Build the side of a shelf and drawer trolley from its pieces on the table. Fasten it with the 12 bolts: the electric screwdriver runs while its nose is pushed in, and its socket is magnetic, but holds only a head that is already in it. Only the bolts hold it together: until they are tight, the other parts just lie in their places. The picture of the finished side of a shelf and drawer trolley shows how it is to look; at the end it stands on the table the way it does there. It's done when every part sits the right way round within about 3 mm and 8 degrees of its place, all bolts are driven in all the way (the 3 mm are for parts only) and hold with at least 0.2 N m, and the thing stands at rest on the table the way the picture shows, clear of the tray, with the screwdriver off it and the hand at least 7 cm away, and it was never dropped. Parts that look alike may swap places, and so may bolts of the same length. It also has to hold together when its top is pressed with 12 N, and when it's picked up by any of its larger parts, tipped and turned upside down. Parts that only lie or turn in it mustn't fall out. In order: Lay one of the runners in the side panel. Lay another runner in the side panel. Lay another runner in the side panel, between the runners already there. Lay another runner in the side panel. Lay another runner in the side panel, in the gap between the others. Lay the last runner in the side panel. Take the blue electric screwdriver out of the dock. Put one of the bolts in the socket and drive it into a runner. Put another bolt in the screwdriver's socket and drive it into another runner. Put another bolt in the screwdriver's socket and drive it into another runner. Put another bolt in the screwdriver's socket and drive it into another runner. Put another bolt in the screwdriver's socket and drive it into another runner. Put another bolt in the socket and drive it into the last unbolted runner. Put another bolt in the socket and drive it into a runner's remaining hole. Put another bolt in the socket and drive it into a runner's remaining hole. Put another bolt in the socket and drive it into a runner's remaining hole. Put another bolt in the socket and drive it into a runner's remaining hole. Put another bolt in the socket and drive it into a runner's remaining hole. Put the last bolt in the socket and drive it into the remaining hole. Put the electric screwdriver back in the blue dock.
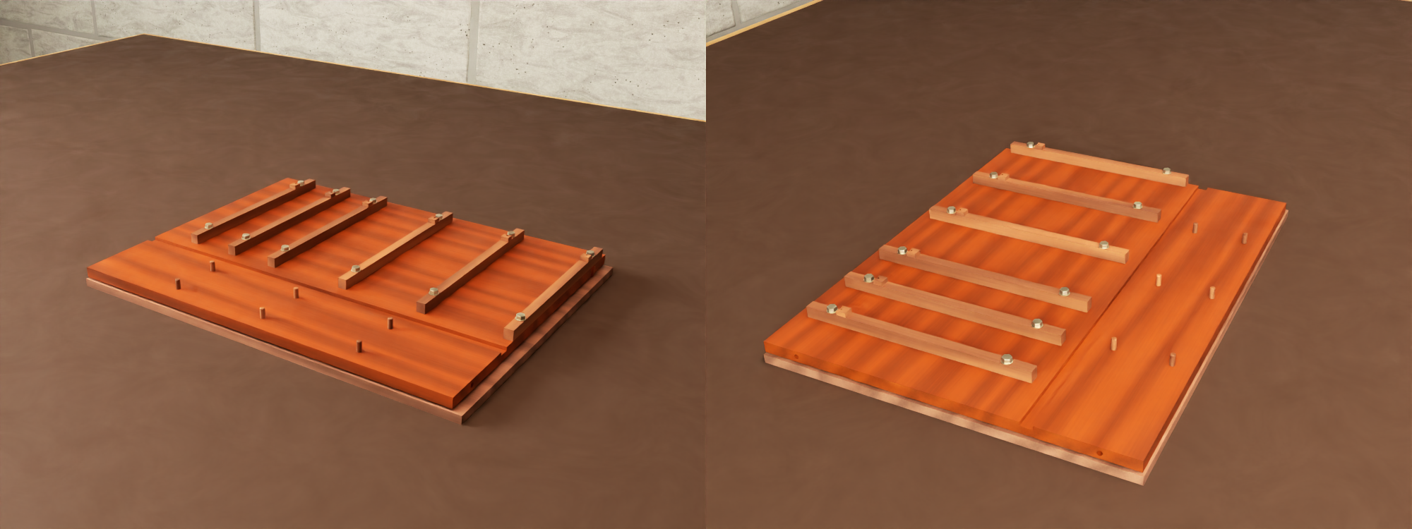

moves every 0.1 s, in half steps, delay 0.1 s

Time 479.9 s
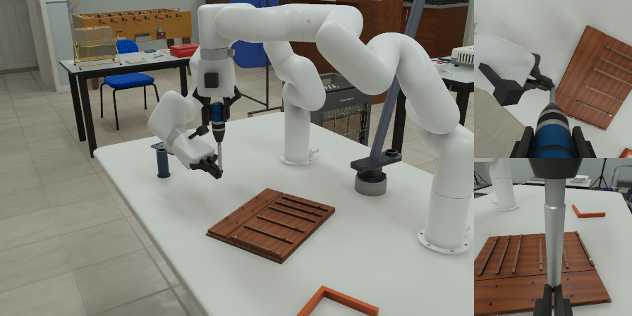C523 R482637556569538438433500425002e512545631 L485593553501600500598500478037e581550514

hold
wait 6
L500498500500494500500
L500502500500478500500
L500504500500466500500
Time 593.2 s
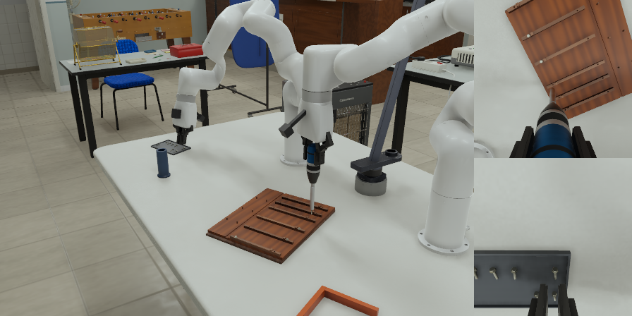C523 R440661688484597481574499433010e516539647 L549618534500600500452500588037e650531507

hold
hold
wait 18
L500500500
L496504498
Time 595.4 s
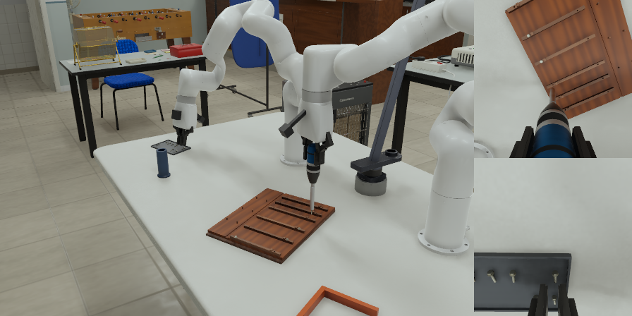C523 R440662688483597481575500433010e516540647 L549618534500600500452500588037e650531507

L493508498
L496510498
L498508501
L500508500
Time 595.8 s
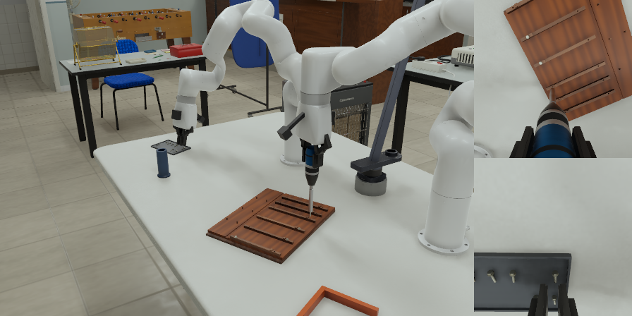C523 R440662688483597481575500433010e516540647 L548620533500600500452500588037e649531507

hold
hold
L500498500
hold
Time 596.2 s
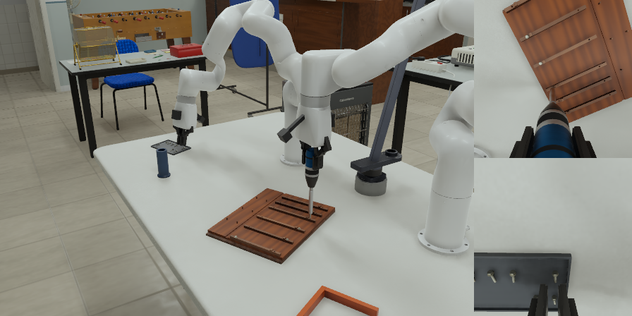C523 R440662688483597481575500433010e516540647 L548621533500600500452500588037e648531507

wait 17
L500500500
L500502500
L500504500
L500502500
L500502500
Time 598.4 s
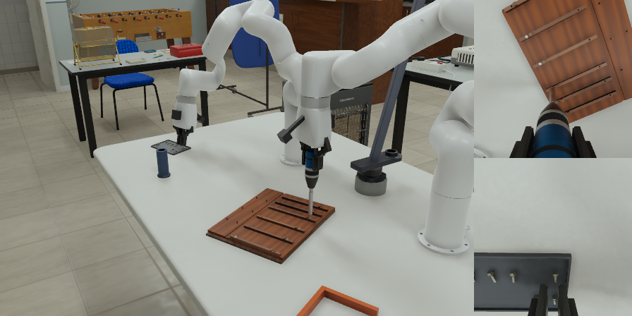C523 R440662688483597481575500433010e516540647 L548621533500600500452500588037e648531507

hold
L500502500
L500502500
L500504500
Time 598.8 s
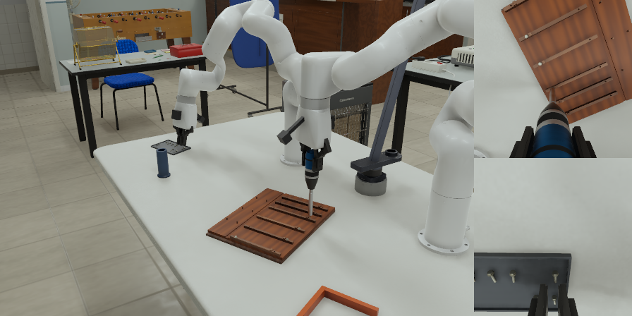C523 R440662688483597481575500433010e516540647 L548622533500600500452500588037e648531508

L500504500
L500502500
L500502500
hold
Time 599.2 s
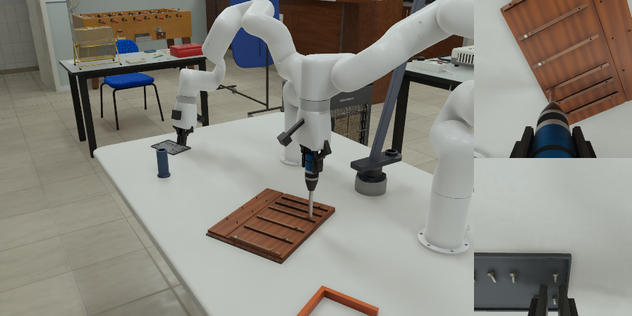C523 R440662688483597481575500433010e516540647 L548623533500600500452500588037e647531508

L500502500
L500498500
hold
hold
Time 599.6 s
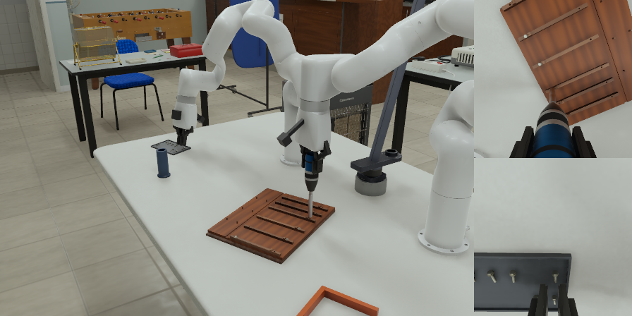C523 R440662688483597481575500433010e516540647 L548624533500600500452500588037e647531508

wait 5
L500494500
hold
L499494498502500499500
hold
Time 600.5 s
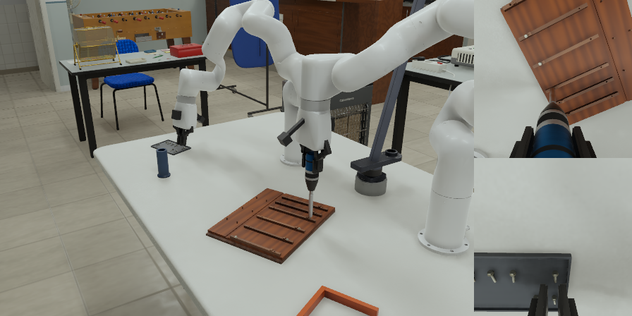C523 R440662688483597481575500433010e516540647 L548623533500600500452500588037e648531508

hold
hold
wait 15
L501498502498500501500
hold
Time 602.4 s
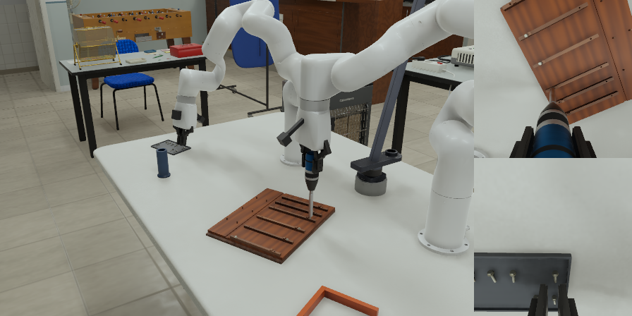C523 R440662688483597481575500433010e516540647 L548623533501600501452499588037e647531508

hold
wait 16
L500500500
L500502500
L500504500
